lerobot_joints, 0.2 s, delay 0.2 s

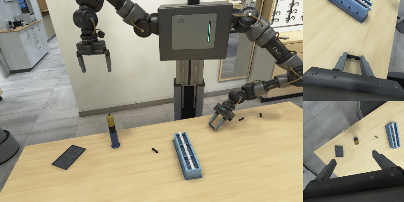R joints -15 138 8 125 -51 29 146, 388 -437 441, 0 0 -100, 1 100 0, 110. L joints 31 47 -120 120 32 -32 -146, 238 127 28, 35 -60 -71, -81 -57 8, 39. Torso joints 840. Base. Camera 1174 -75 744, -85 -13 -51, -12 99 -7
{"right_j1.pos": -15.4, "right_j2.pos": 137.8, "right_j3.pos": 8.1, "right_j4.pos": 125.2, "right_j5.pos": -50.5, "right_j6.pos": 29.1, "right_j7.pos": 146.5, "right_grip.pos": 100, "left_j1.pos": 31.1, "left_j2.pos": 46.8, "left_j3.pos": -120.5, "left_j4.pos": 120.0, "left_j5.pos": 31.8, "left_j6.pos": -32.3, "left_j7.pos": -145.9, "left_grip.pos": 36, "t1.pos": 840.0, "forward.pos": 0.0, "left.pos": 0.0, "turn_left.pos": 0.0}

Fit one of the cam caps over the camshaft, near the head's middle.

{"right_j1.pos": -15.5, "right_j2.pos": 137.8, "right_j3.pos": 8.1, "right_j4.pos": 125.3, "right_j5.pos": -50.5, "right_j6.pos": 28.9, "right_j7.pos": 146.5, "right_grip.pos": 100, "left_j1.pos": 29.0, "left_j2.pos": 46.2, "left_j3.pos": -121.1, "left_j4.pos": 116.3, "left_j5.pos": 35.8, "left_j6.pos": -26.3, "left_j7.pos": -153.6, "left_grip.pos": 26, "t1.pos": 840.8, "forward.pos": 0.0, "left.pos": 0.0, "turn_left.pos": 0.0}
